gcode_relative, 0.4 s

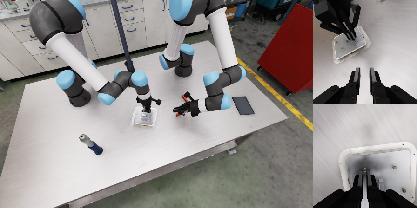R 366 23 53, 6 7 -100, 82 -58 1, 5. L 452 185 91, -47 -67 -57, -62 71 -33, 16. Camera 871 -69 829, -56 16 -81, 33 94 -4

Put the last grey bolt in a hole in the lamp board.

T1 G91 G1 X0.3 Y-0.2 Z-2.4 A0.0 B0.0 C0.0 S0.0
